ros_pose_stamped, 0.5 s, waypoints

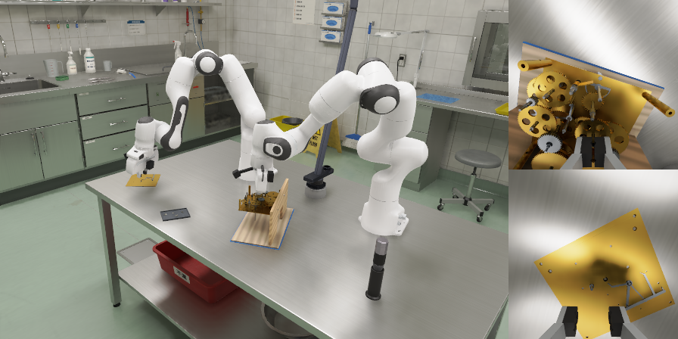R 505 -669 48, 4 -16 -99, -95 -31 1, 31. L 390 -15 146, 4 -4 -100, -70 -72 0, 2. Camera 1508 967 858, -68 -62 -39, -68 73 3
right_pose: {position: {x: 0.5050, y: -0.6694, z: 0.0482}, orientation: {x: 0.807, y: -0.585, z: 0.066, w: 0.054}}
right_gripper: {position: 0.0308}
left_pose: {position: {x: 0.3902, y: -0.0146, z: 0.1458}, orientation: {x: 0.926, y: -0.376, z: 0.027, w: 0.009}}
left_gripper: {position: 0.0022}

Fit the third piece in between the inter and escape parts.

right_pose: {position: {x: 0.5050, y: -0.6695, z: 0.0482}, orientation: {x: 0.806, y: -0.585, z: 0.066, w: 0.054}}
left_pose: {position: {x: 0.3902, y: -0.0146, z: 0.1424}, orientation: {x: 0.926, y: -0.376, z: 0.027, w: 0.009}}
left_gripper: {position: 0.0000}
